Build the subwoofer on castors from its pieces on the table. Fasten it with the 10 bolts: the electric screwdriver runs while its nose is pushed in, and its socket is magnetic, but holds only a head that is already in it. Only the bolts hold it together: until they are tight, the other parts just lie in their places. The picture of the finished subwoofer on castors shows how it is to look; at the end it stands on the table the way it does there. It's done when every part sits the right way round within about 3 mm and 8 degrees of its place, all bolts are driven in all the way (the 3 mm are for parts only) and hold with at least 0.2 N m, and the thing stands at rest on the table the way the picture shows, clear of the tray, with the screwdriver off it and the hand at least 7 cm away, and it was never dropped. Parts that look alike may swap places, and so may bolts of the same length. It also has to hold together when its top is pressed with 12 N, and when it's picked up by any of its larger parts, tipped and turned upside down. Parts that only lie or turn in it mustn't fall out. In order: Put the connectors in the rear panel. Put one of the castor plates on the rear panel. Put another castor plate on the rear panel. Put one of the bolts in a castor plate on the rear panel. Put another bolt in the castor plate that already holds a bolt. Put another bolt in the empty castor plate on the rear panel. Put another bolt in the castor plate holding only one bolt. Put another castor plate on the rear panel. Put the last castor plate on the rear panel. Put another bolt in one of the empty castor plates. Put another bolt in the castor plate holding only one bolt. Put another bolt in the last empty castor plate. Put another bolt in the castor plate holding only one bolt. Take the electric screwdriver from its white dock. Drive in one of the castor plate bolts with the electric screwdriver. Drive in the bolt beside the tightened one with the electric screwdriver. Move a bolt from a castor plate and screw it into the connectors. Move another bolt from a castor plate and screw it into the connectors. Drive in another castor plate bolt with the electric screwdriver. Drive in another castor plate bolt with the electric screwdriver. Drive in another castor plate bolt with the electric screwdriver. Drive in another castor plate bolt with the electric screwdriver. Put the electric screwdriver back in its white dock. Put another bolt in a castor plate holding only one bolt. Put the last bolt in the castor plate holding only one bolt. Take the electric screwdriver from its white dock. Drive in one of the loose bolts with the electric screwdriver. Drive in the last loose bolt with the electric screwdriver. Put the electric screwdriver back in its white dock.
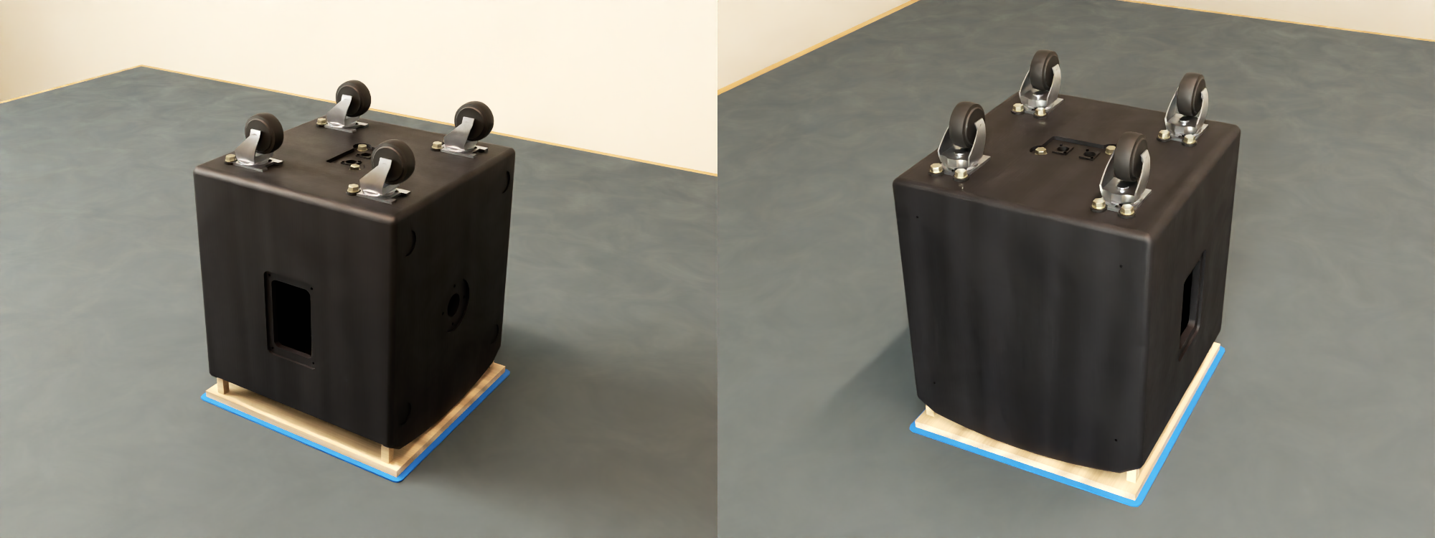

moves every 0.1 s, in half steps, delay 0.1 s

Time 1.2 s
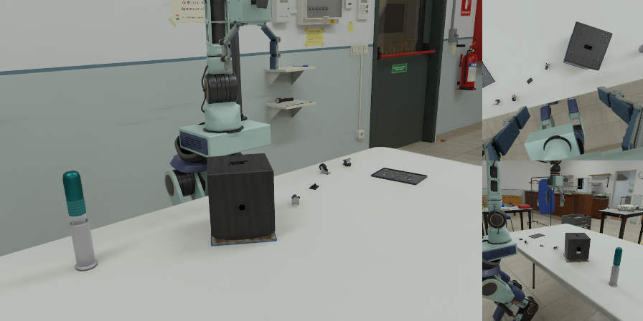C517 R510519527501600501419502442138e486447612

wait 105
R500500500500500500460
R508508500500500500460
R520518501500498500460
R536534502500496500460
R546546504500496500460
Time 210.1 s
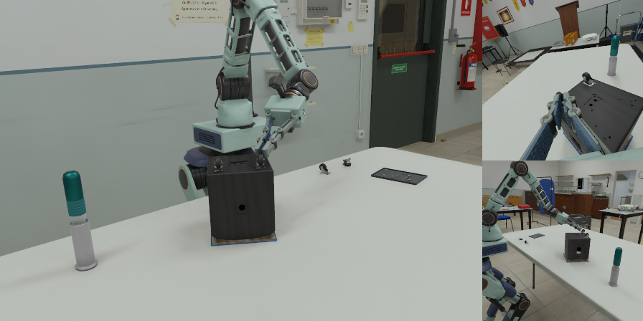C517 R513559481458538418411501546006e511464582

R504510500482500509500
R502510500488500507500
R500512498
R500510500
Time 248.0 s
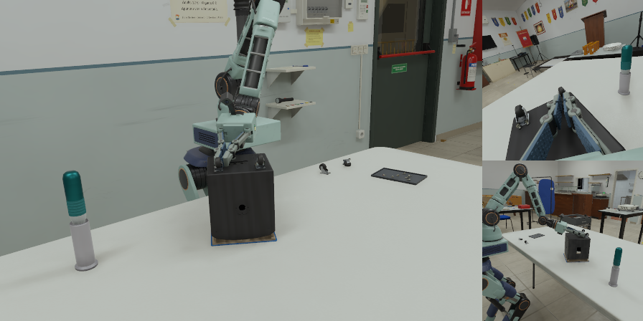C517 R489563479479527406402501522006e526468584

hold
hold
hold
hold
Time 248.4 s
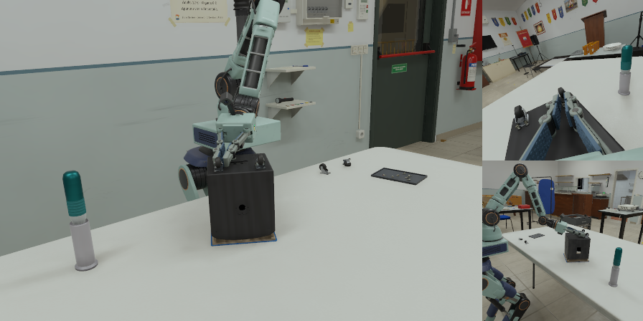C517 R489563479479527406402501522010e526468584

hold
hold
hold
hold
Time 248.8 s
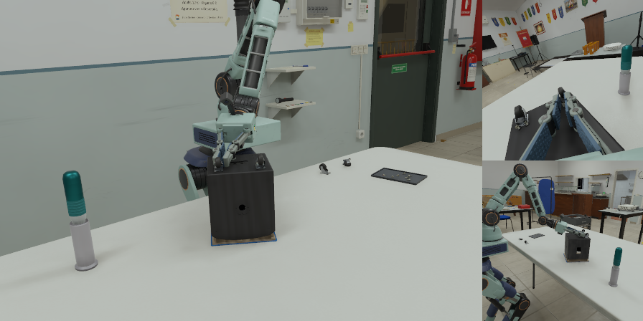C517 R489563479479527406402501522010e526468584

hold
hold
hold
hold
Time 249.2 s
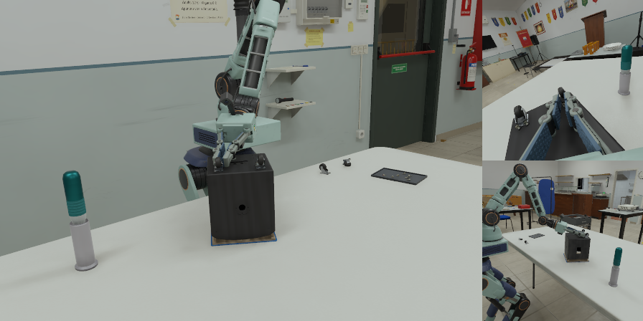C517 R489563479479527406402501522010e526468584

hold
hold
hold
hold
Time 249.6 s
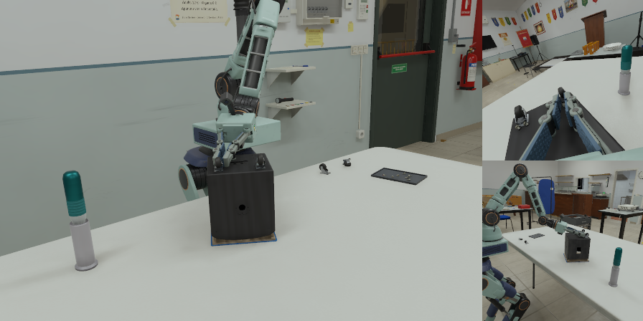C517 R489563479479527406402501522010e526468584

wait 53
R502490506
R505476514
R521464517502496498500
R543460514506494494500
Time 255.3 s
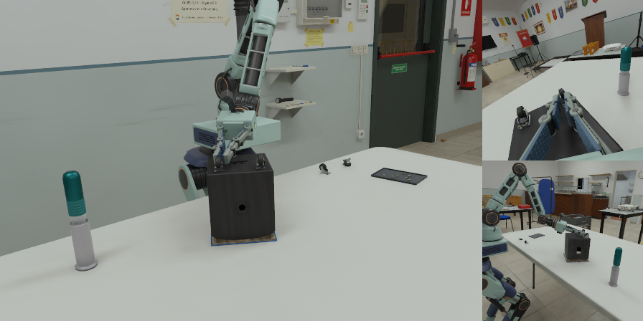C517 R489560480479527406402501522010e526466587

R566468505510490491500
R586480496511488489505
R596486489513486487500
R602486489517484487500
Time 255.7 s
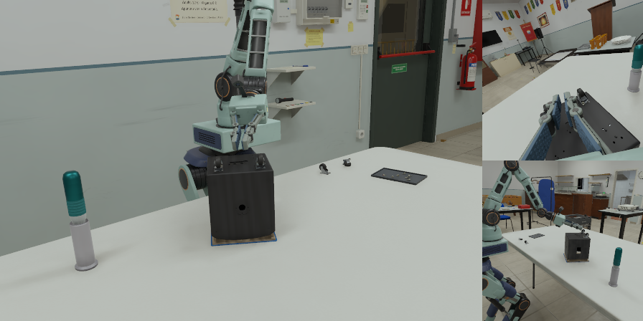C517 R502554482487534407401505516011e521458598

R598486495519484487500
R598488499519482487497
R598494507519482489500
R597500517521482489500
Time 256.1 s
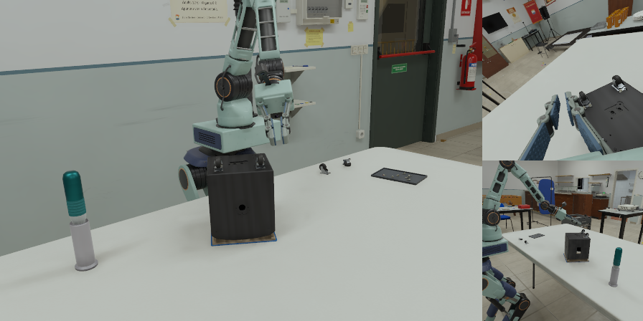C517 R527551481504549413401514504012e519455606

R596508529523482489500
R588512536524484491500
R586516542526484495500
R580520546526484497500
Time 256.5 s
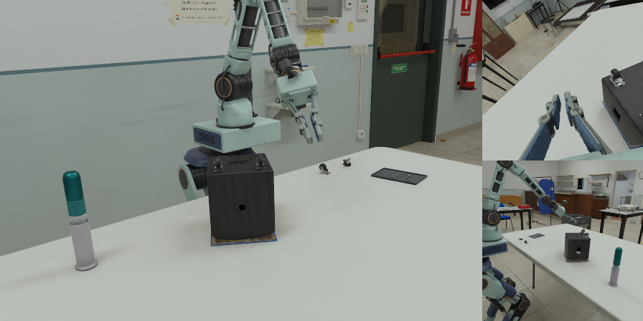C517 R547554487518562424402521495012e519454609

R579522550526484497500
R577522554526486499500
R577524560526486501500
R573528560524488503500
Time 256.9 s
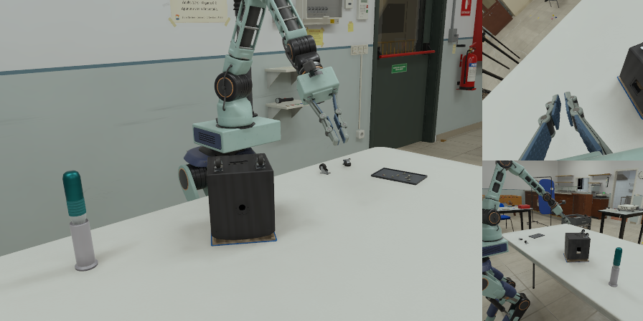C517 R563558497525574438403524489012e522454610

R567532561524488503500
R569536565524488505500
R567536565520490507500
R570538571520490509500
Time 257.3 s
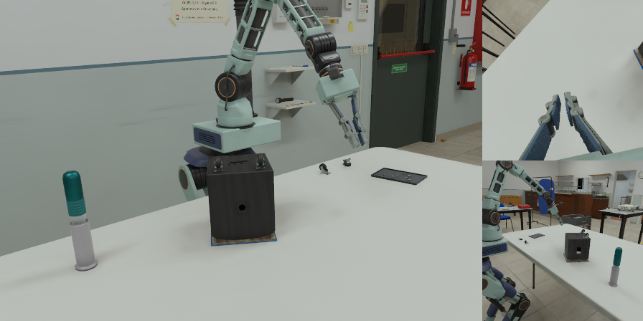C517 R580566513527586457404523484012e531457611

R568536569519492511500
R568534567517492511500
R570534571515494511500
R568536573513494511500
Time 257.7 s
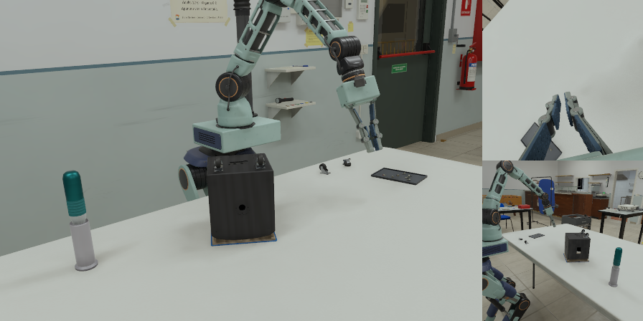C517 R595574529522593470403517481012e541462614

R570538574513494511500
R570538572511496511500
R572538574509496512500
R570540576507498512500
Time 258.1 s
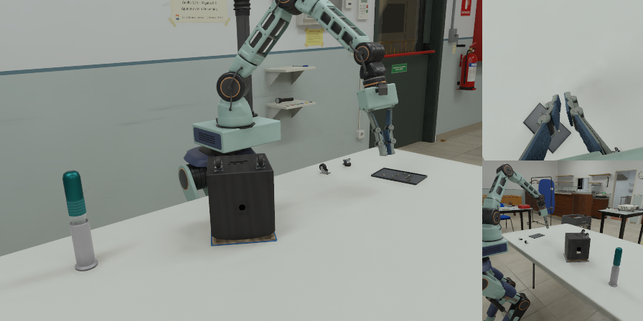C517 R610582545514597479403509479012e553469618

R564540569505498510500
R557538559504498508500
R547538548502498506500
R532538534
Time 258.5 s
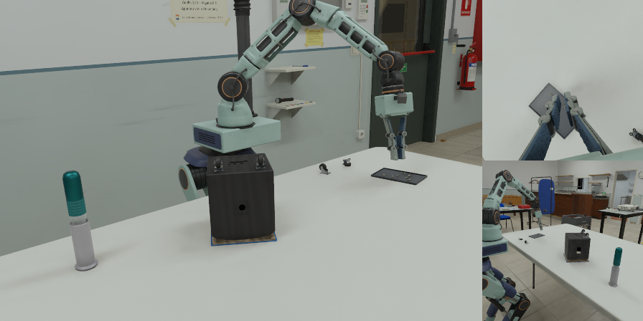C517 R622590558507598482402503478012e561476622

R519536523502500500500
R509532512502500500500
R502524502
hold
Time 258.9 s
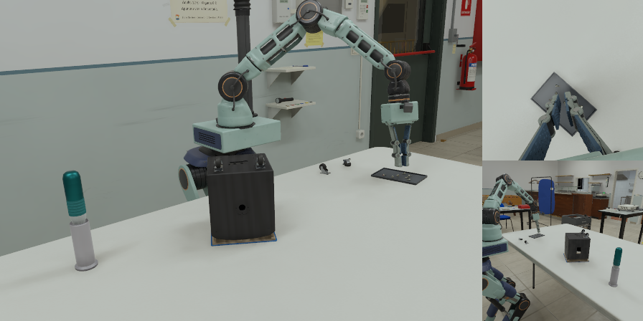C517 R627598564505598483402501478012e566482624

hold
hold
hold
hold
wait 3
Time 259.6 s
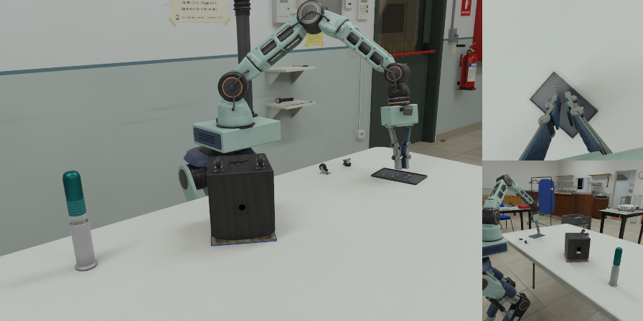C517 R627599564506598483403502478012e566482623

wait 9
R500502502
R500506504
R500510504
R498510504
R498510504
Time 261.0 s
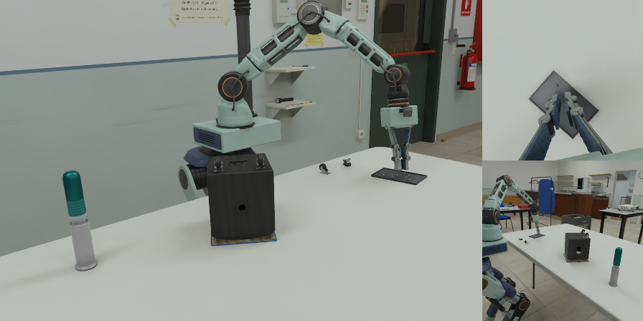C517 R627600564506598483403502478012e566482624

R500510504
R500510504
R500508504
R500508504
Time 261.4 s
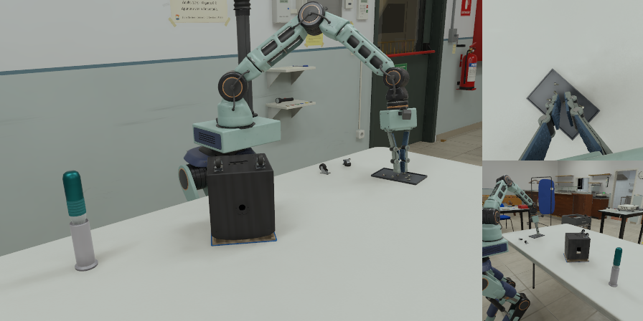C517 R626602565506598483403502478012e567483624

R498510504
R498510502
R500508502
R500508500
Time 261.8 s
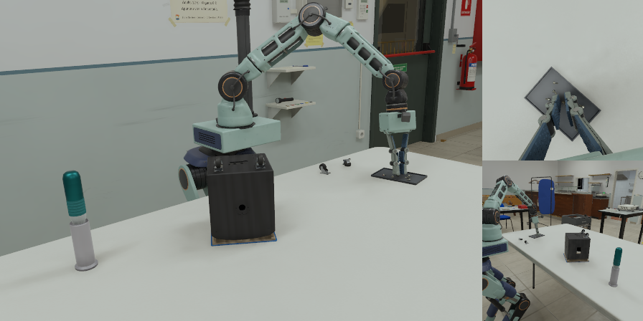C517 R626604566506598483403502478012e567484624

R500506500
R500504498
R500504500
R500506500
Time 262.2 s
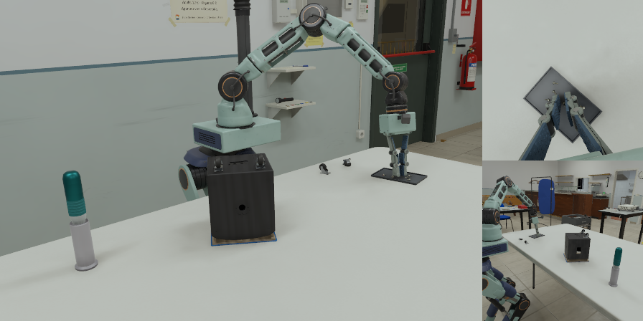C517 R626606566506598483403502478012e568484624

hold
R500504498
R500504498
R500500500
hold
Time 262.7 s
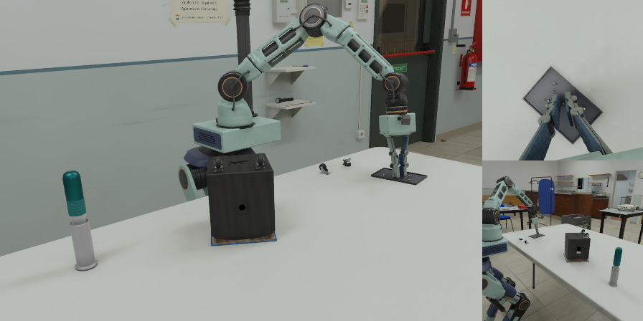C517 R626606566506598483403502478012e568485624

hold
hold
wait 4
R500500500500500500494
R500502500500500500494
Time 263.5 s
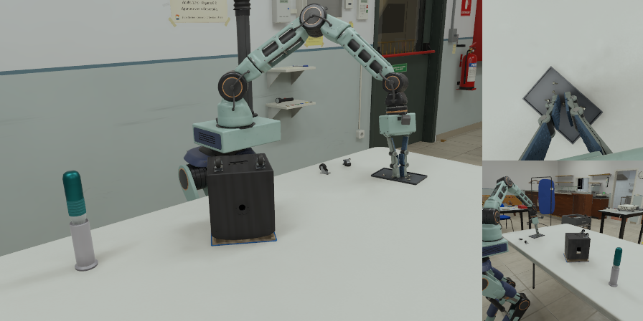C517 R626606566506598483403502478010e568485624

R500502500500500500495
hold
hold
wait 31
R498488496
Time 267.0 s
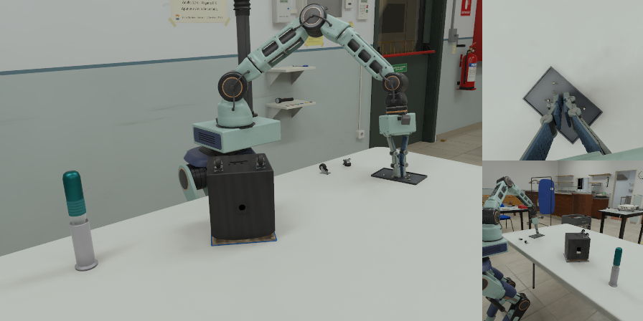C517 R626606566506598483403502478006e568485624

R494472492502498500500
R481458477506498498500
R468456460510496497500
R453458442512496495500
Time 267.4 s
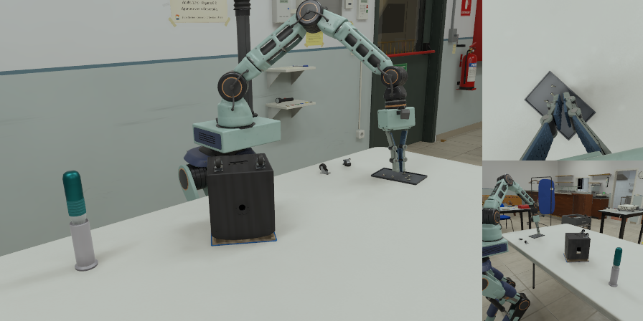C517 R623600562507599486403503477006e565481622

R444458433512494493500
R440456429514494491500
R440456429514494491500
R436456427509494489500
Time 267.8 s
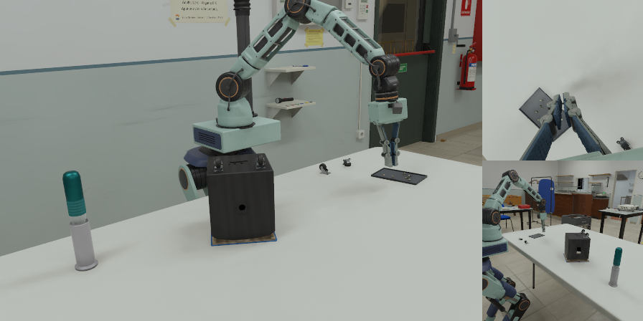C517 R610589546513599497405512472006e552473606

R434454431507492486500
R431456435505492484500
R428456434503494484500
R431458435501494482500
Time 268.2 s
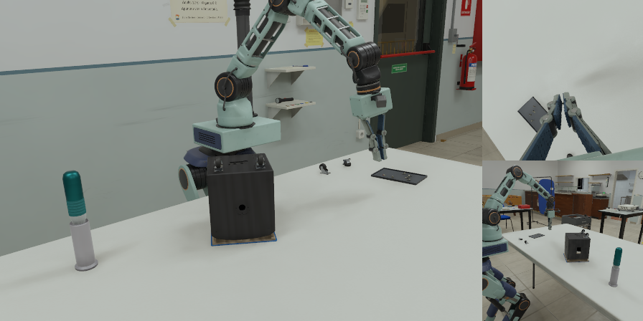C517 R597581533523597501408522468006e542468598

R433460437499494482500e447484475
R429464438495494482500
R427466440493494482500
R423468440491496482500
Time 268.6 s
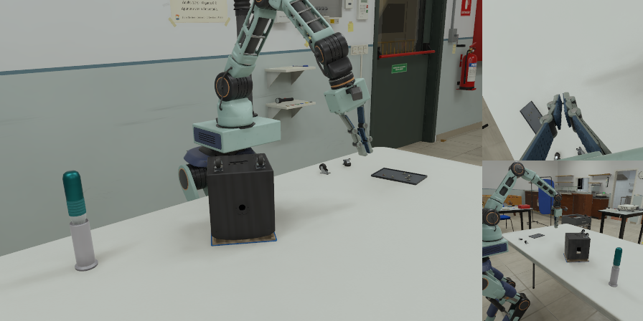C517 R582572519536593501413534464006e529464592

R423468444487496483500
R419470446483496483500
R417470448481496483500
R411474451481498485500
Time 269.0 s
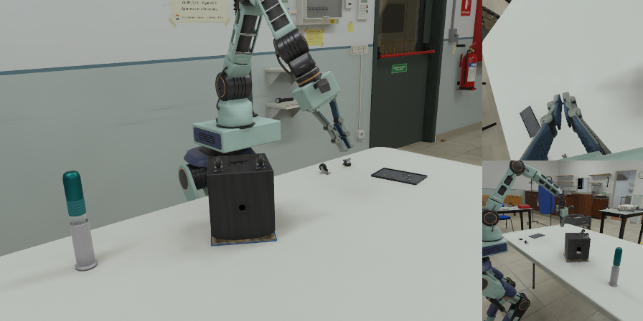C517 R565565506549587493420541457006e517461589

R408476457479498487500
R410478459478498491500
R408478459476500493500
R408482463474500493500
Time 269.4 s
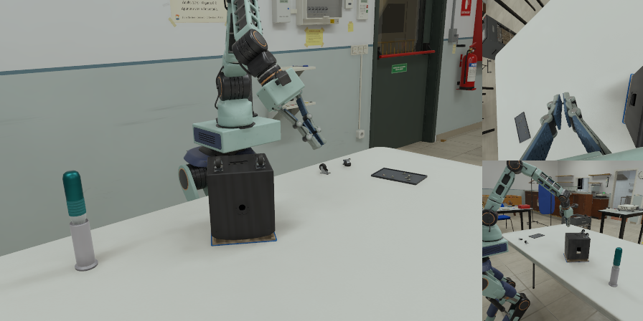C517 R542559495557579478424540448006e503459589

R406484467474502495500e466496504
R406486471474502497500
R407488475472502499500
R405490479472504501500
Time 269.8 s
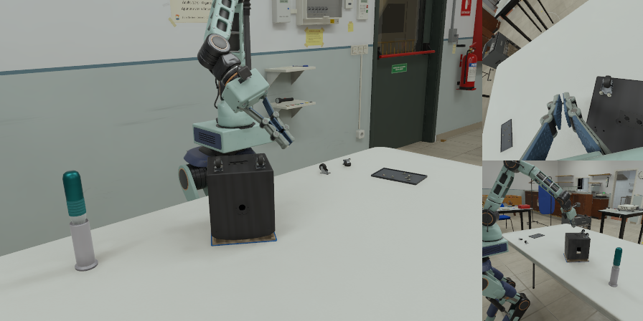C517 R522556488559571462425531442006e495458590

R403492481474504503500
R401494485474504505500
R401494487474506507500
R407494489474506507500
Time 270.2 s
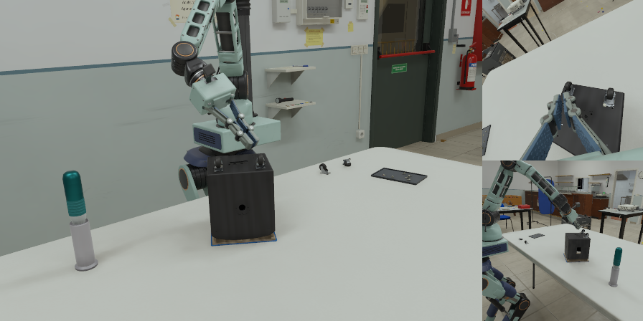C517 R503554485556565449423519439006e490458591

R413498490476506509500
R425502488482504509500
R443504487488504507500
R467512482492504504500
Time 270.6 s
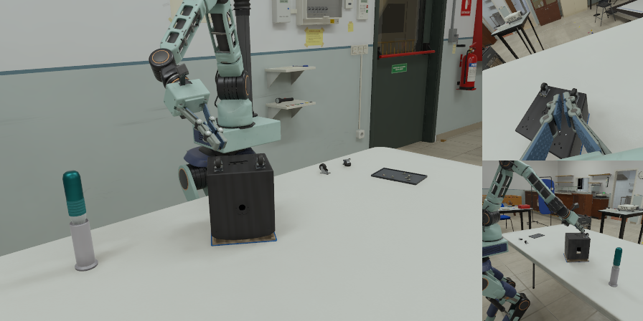C517 R484554482550559436420504441006e483459590

R493516478494502502500
R505512484
hold
hold
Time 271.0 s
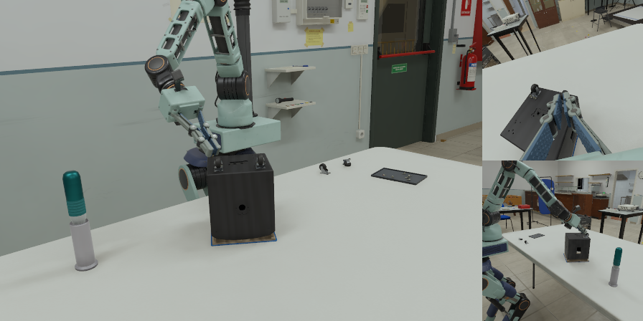C517 R483556478549558435419502441006e482460587

hold
hold
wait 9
R500502500498500498500
R500506500490498493500
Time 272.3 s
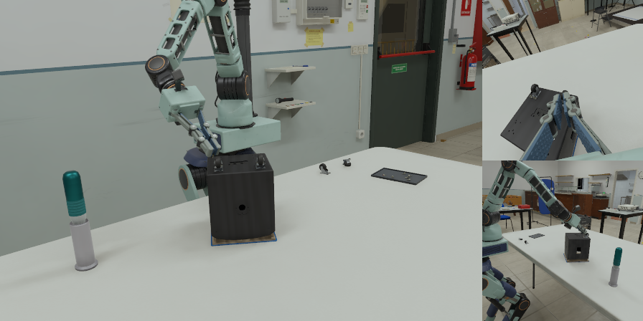C517 R483556478549558434419502441006e482460587

R500508500479498485500
R498508500475500483500
R500510502477500483500
R500510500477500483500
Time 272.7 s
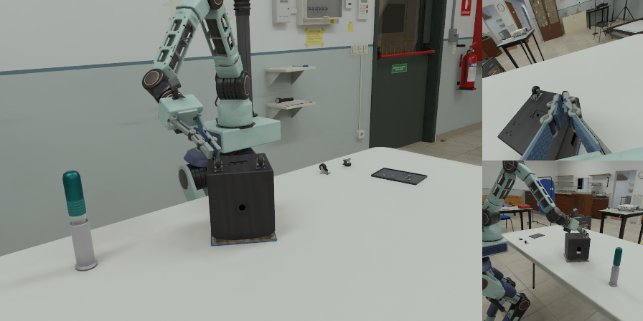C517 R483557478554545429420501440006e478463584

R498510500477500483500
R498510500477500485500
R498510502477500485500
R500510502479500485500
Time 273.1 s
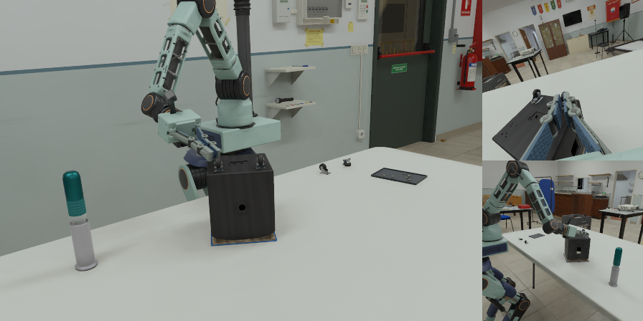C517 R483559479558525422420501440006e471470578

R498510502481500487500
R500510500488500493500
R498510500
R502506500
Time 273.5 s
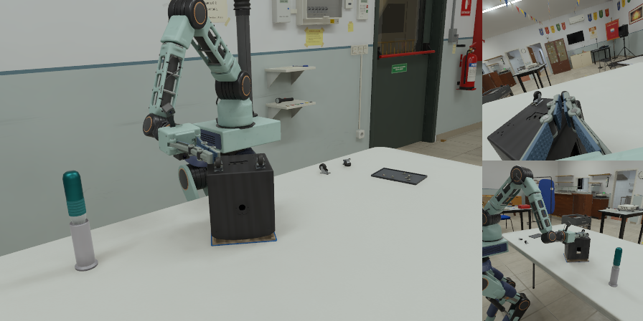C517 R483561479559510420420500441006e465477572

R502504500
R500504500
R500504500
R500504498
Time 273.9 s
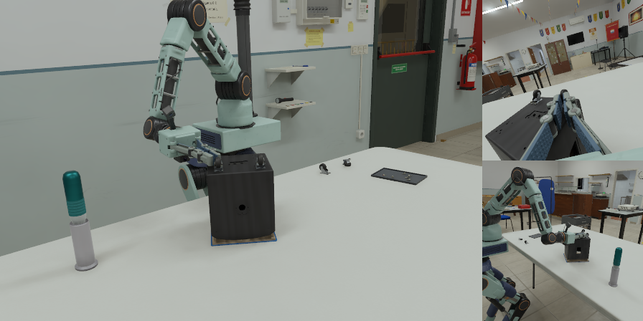C517 R483562479559510420420500440006e465478572

R500506500
R500500500
hold
hold
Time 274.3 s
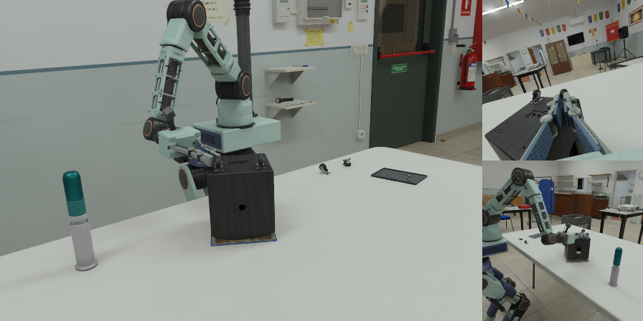C517 R483562479559509420420500440006e465479571

hold
hold
hold
hold
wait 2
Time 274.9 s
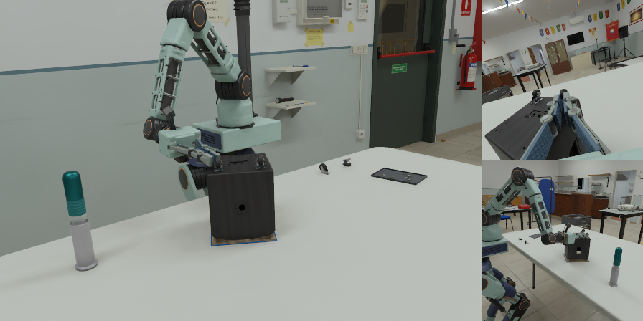C517 R483562479559510420420500440006e465478571

hold
R500498500
R500498502
R500500504
